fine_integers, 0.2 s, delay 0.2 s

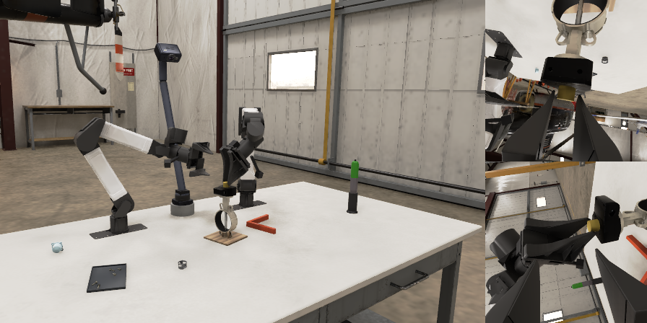R 268 -46 258, 88 46 -15, -10 -12 -99, 75. L 344 -14 205, -9 -76 -64, 99 -11 -1, 30. Camera 1438 -815 511, -77 61 -17, 62 79 2
26767,-4634,25849,-15618,8834,-8459,7467,34370,-1385,20518,18085,16236,-8516,2959

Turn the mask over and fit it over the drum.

26759,-4610,25908,-15600,8838,-8450,7467,34399,-1221,21159,18106,16256,-8541,2959
